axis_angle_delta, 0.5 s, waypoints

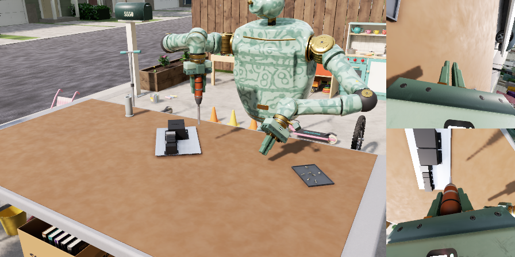R 504 -152 253, 1 1 -100, -78 63 0, 35. L 535 165 56, 71 -19 -68, 51 -52 68, 7. Base. Camera 1736 634 662, -77 -51 -37, -54 84 -3

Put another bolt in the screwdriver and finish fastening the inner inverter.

right position: -2.7 -7.8 -1.7; rotation: 0.01 0.05 -1.00 5.2; gripper: 0.0
left position: 0.1 9.1 -1.3; rotation: -0.32 0.63 0.71 45.8; gripper: 0.9
base: 0.0 0.0 0.0
